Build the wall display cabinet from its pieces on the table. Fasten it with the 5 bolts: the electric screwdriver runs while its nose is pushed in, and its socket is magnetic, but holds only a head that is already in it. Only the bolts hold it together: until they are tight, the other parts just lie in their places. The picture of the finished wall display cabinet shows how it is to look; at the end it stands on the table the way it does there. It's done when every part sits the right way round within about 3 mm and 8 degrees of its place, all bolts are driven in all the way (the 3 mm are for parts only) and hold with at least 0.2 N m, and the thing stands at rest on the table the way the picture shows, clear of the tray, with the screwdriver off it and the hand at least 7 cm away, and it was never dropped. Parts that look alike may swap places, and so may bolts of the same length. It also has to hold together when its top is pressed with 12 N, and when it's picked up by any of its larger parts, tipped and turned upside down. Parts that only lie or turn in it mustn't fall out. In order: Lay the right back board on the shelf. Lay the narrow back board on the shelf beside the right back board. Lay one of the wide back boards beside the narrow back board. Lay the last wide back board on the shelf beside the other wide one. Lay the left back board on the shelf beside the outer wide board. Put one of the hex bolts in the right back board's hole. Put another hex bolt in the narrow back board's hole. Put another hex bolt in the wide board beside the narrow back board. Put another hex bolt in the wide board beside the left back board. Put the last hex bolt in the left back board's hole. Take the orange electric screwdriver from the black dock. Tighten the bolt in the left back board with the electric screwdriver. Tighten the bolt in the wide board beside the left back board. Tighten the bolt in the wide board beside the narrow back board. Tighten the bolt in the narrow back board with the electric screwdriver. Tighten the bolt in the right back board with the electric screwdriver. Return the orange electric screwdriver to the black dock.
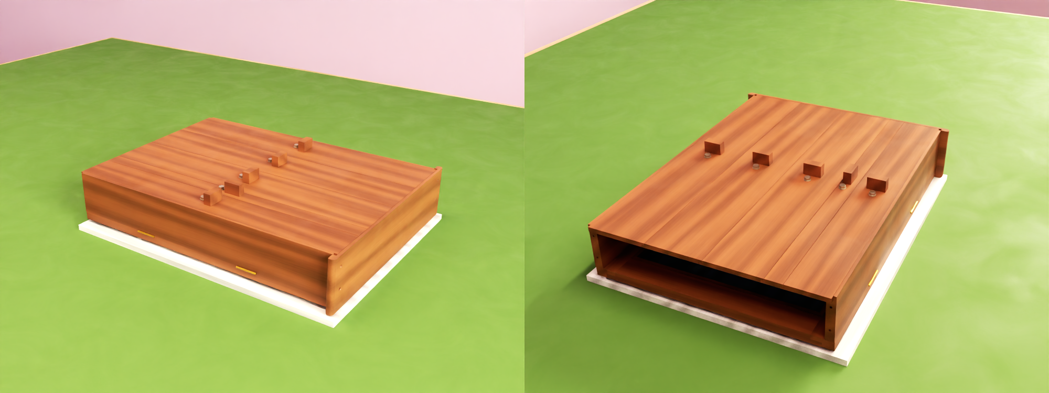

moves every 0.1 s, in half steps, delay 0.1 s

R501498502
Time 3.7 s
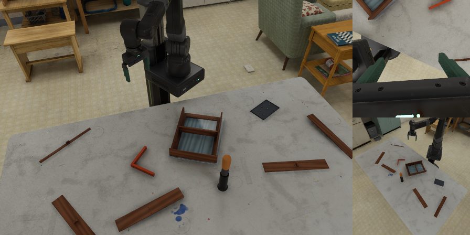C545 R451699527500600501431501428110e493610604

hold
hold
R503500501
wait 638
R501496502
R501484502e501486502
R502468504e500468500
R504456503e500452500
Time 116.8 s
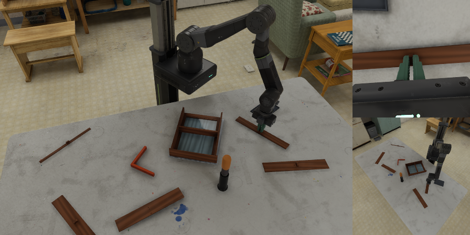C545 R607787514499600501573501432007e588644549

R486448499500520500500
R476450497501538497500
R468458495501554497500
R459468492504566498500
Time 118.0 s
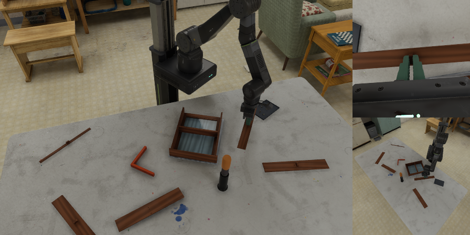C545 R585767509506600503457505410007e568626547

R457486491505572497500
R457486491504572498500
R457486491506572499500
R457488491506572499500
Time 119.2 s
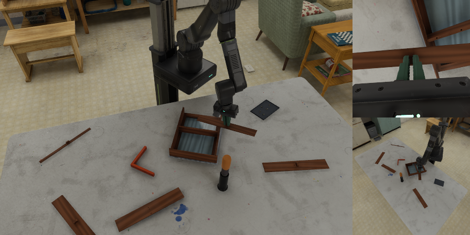C545 R558761502515599501414513549007e546618541

R457498491510572497500
R457498491510572497500
R455498492509574495500
R454500491509576495500
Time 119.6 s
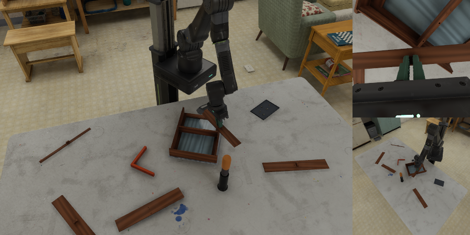C545 R548760500517598500453509588007e539618539

R459502492510568497500
R465502494508558498500
R476500497505542497500
R486500499504524498500
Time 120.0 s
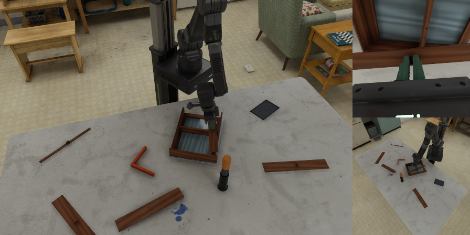C545 R538761497519598496510502599007e533618537

R493500499502510499500
hold
hold
hold
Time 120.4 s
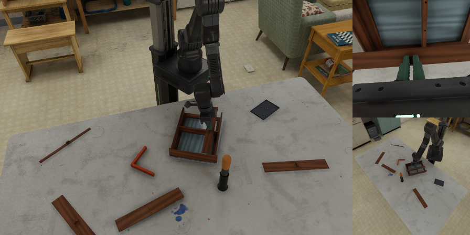C545 R536761496520598496521500598007e531618536

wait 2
B496499500
B486495500
B472489500
B459483500
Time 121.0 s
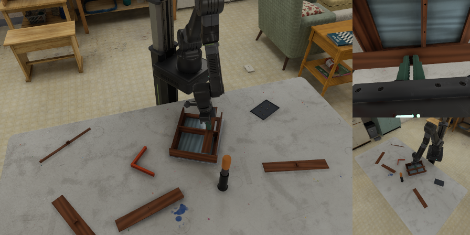C545 R536761497520598496521500598007e529618537

B451480500
B449480500
B452481500
B459484500
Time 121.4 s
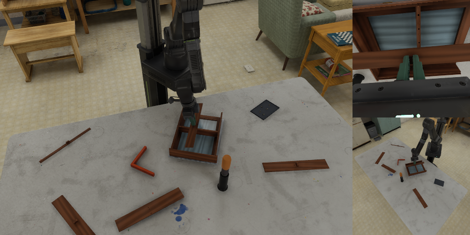C545 R514761506520598496521500598007e509618545

B470488500
B484494500
hold
hold
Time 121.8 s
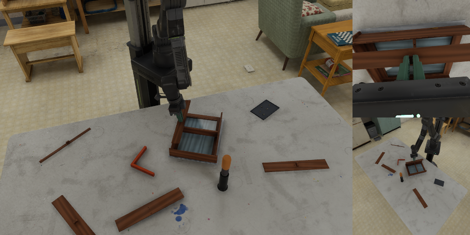C545 R500761511520598496521500598007e496618551

hold
hold
R497498504
hold
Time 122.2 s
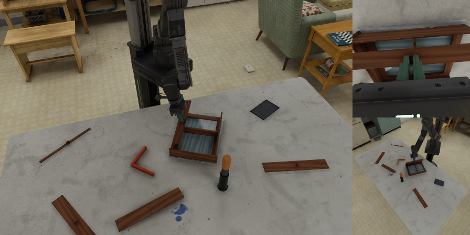C545 R501761511520598496521500598007e496618551

hold
hold
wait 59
R499502503
R499512503
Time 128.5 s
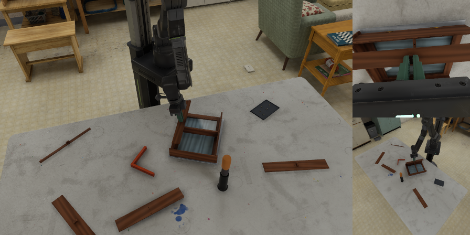C545 R501761511520598496521500598007e496618551

R498526501
R498538501498502501500
R498540501
R498530501
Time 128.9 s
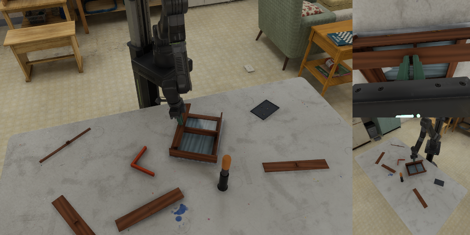C545 R500767511520598496522500598007e497622547

R499516503
R499508503
R497504504
R495502503499500503500
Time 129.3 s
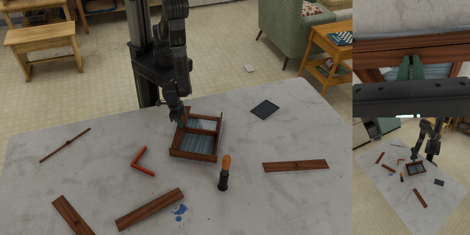C545 R500771511520598495522500598007e497626543

R495502503500500504500
R499502503503500510500
R501504502505500518500
R501504502504500520500
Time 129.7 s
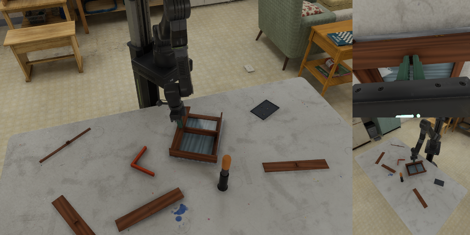C545 R500772511514599497522500598007e499626543

R502504504503500519500
R502504504501500515500
R501504502501500511500
R501502502
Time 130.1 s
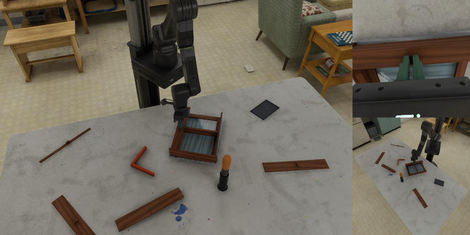C545 R500773511501600499522500598007e505628544

hold
R499502503500500500500
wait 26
R501500502
R501500502500500500515
hold
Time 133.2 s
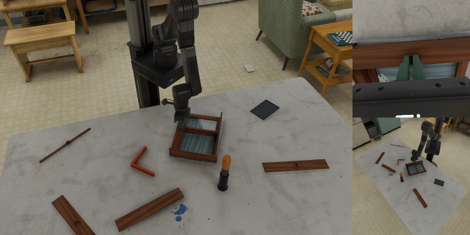C545 R500773511499600500521500598007e506628544

hold
hold
hold
hold
hold
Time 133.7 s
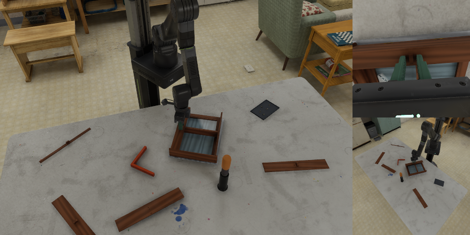C545 R500773511499600500521500598022e507628544

hold
R499498503
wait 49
R499496503
R499486503
R496476502
R483464502500502500500
R466456500500504500506
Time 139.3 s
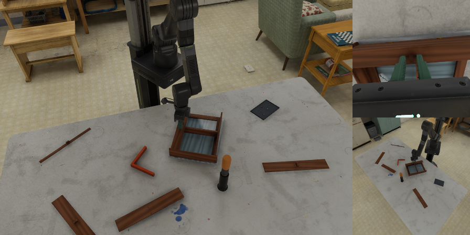C545 R500770511499600500521500598022e506626545

R441464500500506500500
R418476499500508500500
R402488496500510500500
R397494494500510500511
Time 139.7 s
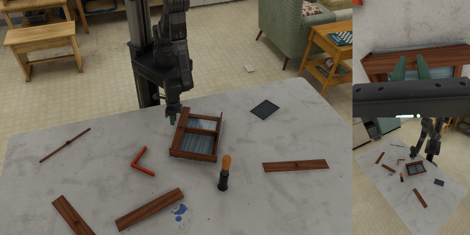C545 R488763510499600500526500597022e496621548

R395498495501510502500
R393498496501510502500
R393500496498510501500
R395502495498512501504
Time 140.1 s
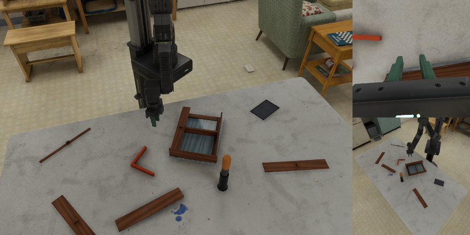C545 R468763509499600501532500595033e481621546

R395502495501512502500
R397502494501510502500
R397504494500510500500
R397506494498510501505
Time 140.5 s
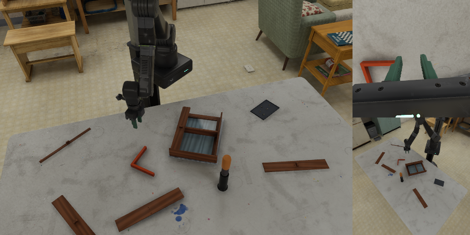C545 R442763507500600501541500591037e465623544

R397506494498510501500
R397506494501510502500
R395506495501512502500
R395510495500512500500
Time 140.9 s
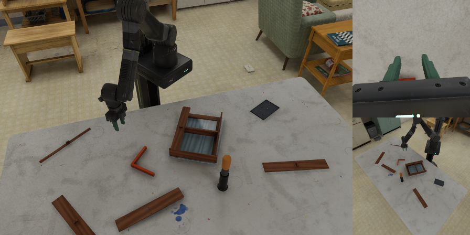C545 R422765505500600500547500588042e451628544

R395510495498510501500
R395512495498510501500
R396512497500510500500
R398514496500510500500
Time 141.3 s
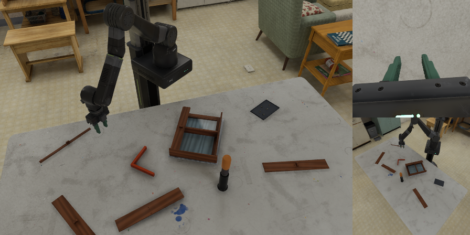C545 R395767504500600500555500583042e436636544

R397516494500510500500
R399518493499512503500
R401520494499510503500
R405520497500510500500
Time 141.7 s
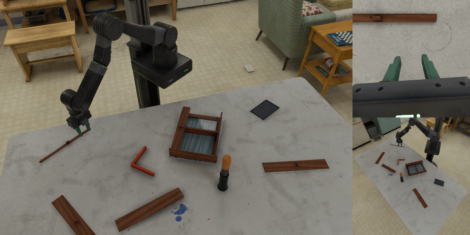C545 R375771502501600500561499579042e423647544

R411520496500510500500
R423518496498508501500
R449514498
R473508501498502501500
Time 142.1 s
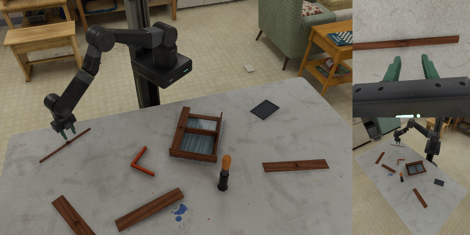C545 R353776501501600500567499574042e412661544

R491502500
hold
R502498499501500502500
hold
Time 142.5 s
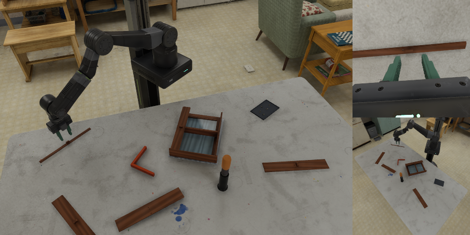C545 R349777501501600499568500573042e410664545

hold
hold
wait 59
R500506500
R498520501
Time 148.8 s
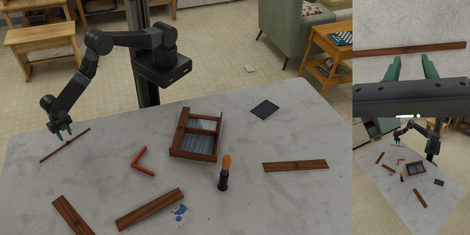C545 R349777501500600500568500573042e410664544

R498534501
R498546501
R500540500
R500526500
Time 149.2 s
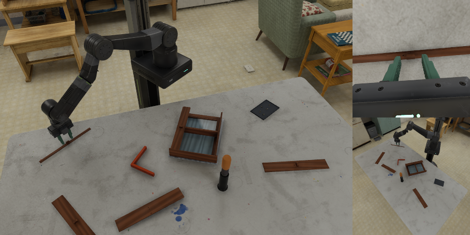C545 R348784501501600500568500573042e409670543

R500510500
hold
hold
R503498501500500500460
R503498501500500500460
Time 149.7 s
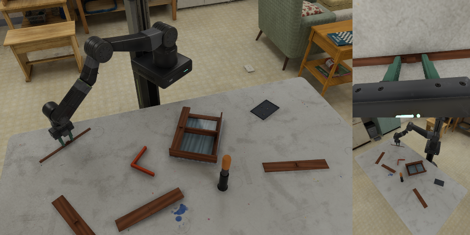C545 R348788501500600500568500573042e408673543

R503500501500500500460
R503500501500500500473
hold
hold
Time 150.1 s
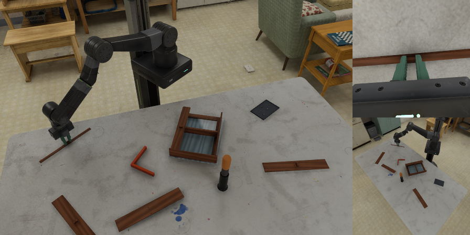C545 R348788501501600500568500573017e408673543

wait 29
R500498500
R500490500
R503478501
R507460501500496500500
R516448500500490500500
